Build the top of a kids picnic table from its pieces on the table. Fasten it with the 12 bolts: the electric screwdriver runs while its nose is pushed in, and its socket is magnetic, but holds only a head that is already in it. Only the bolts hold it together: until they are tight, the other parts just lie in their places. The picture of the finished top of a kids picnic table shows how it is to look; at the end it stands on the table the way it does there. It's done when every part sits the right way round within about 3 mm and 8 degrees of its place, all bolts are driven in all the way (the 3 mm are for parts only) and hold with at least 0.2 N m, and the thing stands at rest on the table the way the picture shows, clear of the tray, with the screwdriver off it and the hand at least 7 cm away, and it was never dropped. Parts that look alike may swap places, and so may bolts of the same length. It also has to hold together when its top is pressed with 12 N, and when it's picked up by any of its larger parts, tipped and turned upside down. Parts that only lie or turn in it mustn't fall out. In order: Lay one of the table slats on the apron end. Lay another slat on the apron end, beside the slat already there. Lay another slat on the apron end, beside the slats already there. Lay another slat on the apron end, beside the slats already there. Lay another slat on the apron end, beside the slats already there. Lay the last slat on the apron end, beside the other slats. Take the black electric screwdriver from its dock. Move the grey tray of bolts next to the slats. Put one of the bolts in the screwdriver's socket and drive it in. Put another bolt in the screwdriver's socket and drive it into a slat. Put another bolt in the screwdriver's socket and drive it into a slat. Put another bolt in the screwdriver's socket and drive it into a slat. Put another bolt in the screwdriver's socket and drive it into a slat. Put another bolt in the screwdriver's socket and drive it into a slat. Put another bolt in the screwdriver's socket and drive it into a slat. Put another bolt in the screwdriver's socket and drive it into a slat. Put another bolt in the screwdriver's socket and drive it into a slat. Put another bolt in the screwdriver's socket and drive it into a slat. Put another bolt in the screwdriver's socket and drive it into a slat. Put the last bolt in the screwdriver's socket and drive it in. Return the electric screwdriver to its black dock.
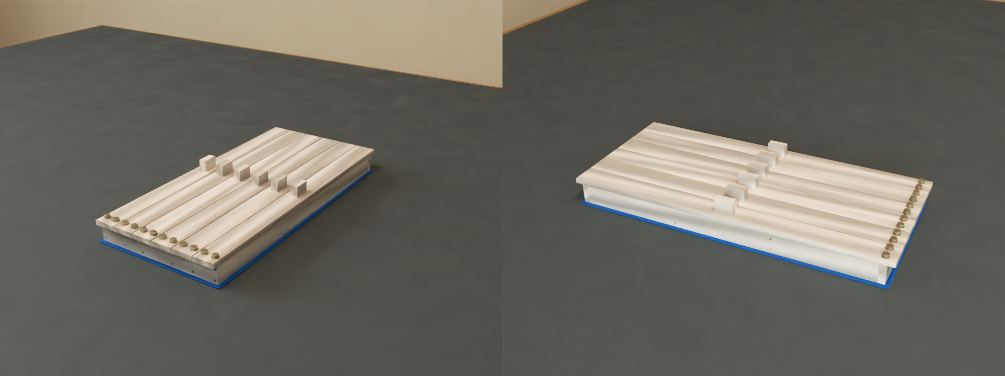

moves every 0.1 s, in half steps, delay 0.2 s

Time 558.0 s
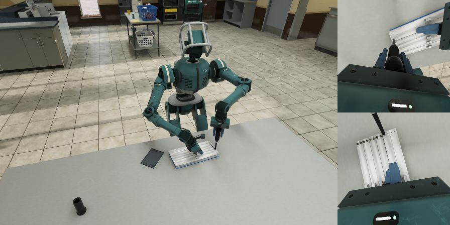C535 R549742472557581511523497403000e467693523 L574713489505600496402506521035e622652547

hold
hold
hold
hold
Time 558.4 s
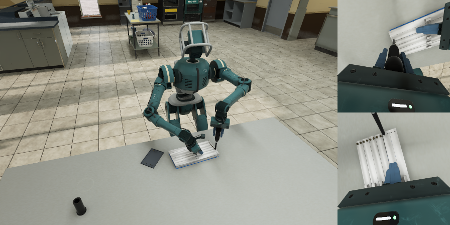C535 R549743472557581511523497403000e467693523 L574713489505600496402506521035e622652547

L500502500
hold
hold
hold
